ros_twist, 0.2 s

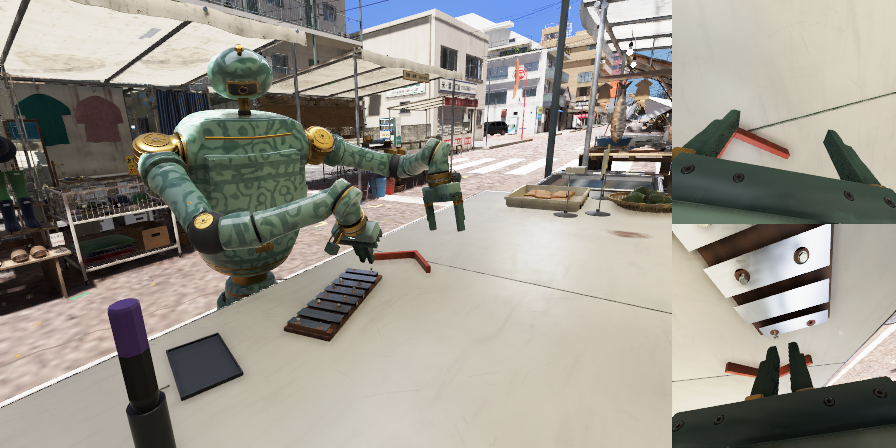R 456 156 59, -22 50 -84, -91 -42 -1, 13. L 505 414 101, 20 0 -98, 96 -18 20, 105. Base. Camera 1107 -389 374, -79 55 -25, 58 81 -5

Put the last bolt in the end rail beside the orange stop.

right_twist: {linear: {x: 0.000, y: 0.000, z: 0.000}, angular: {x: 0.00, y: 0.00, z: 0.00}}
right_gripper: {position: 0.013}
left_twist: {linear: {x: 0.000, y: 0.000, z: 0.000}, angular: {x: 0.00, y: 0.00, z: 0.00}}
left_gripper: {position: 0.105}
cmd_vel: {linear: {x: -0.068, y: -0.172}, angular: {z: 0.36}}
